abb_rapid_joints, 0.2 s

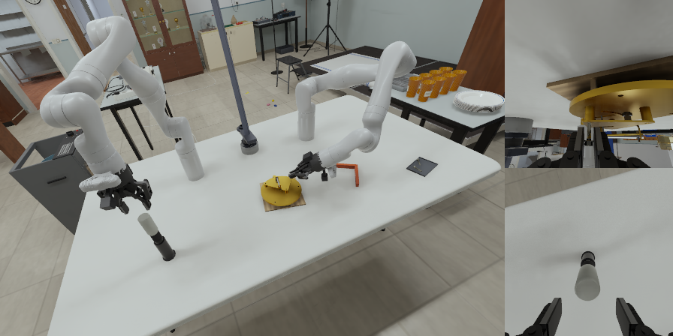R joints -27 21 -5 86 2 73 7, 473 -512 276, 0 0 -100, -26 -96 0, 60. L joints -22 67 -49 100 -5 52 117, 379 73 73, -49 -65 -58, 80 -61 0, 11. Camera 1062 -295 749, -75 20 -63, 36 92 -14
T_ROB_R: MoveAbsJ [-27.0,21.4,-4.5,85.9,1.9,72.8,7.0], vmax, fine, tool0;
T_ROB_R: g_MoveTo 60.1;
T_ROB_L: MoveAbsJ [-22.3,67.1,-49.5,99.6,-5.0,51.7,117.4], vmax, fine, tool0;
T_ROB_L: g_MoveTo 10.5;

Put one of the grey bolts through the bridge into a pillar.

T_ROB_L: MoveAbsJ [-22.2,67.2,-49.4,99.6,-4.9,51.6,117.4], vmax, fine, tool0;
T_ROB_L: g_MoveTo 0.4;
